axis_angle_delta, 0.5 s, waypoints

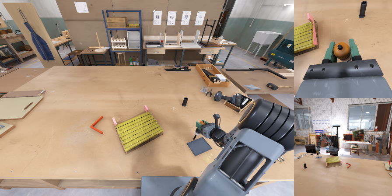R 458 -186 942, 87 31 -38, 33 -94 0, 35. Base. Camera 25 167 1532, 76 1 -65, 1 -100 0

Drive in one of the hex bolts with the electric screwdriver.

position: 0.0 0.0 -0.4; gripper: 0.0
